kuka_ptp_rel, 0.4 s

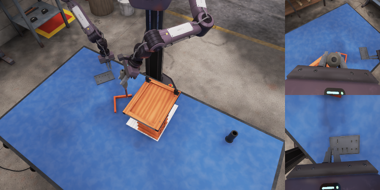R joints 57 64 -119 106 -21 -25 -102, 303 -270 96, 14 12 -98, 61 -79 -1, 6. L joints 70 21 -68 75 -63 -12 70, 622 -36 397, 29 -51 -81, -87 -50 0, 29. Torso joints 937. Base. Camera 1208 247 1186, -54 -16 -83, -23 97 -4

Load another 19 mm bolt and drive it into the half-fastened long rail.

R: PTP_REL {A1 -3.30, A2 -6.80, A3 -0.18, A4 -8.20, A5 -6.24, A6 -0.01, A7 4.60}
R: GRIP(8.0)
L: PTP_REL {A1 -1.52, A2 -0.63, A3 -1.25, A4 -6.45, A5 3.42, A6 2.30, A7 -6.16}
L: GRIP(0.1)
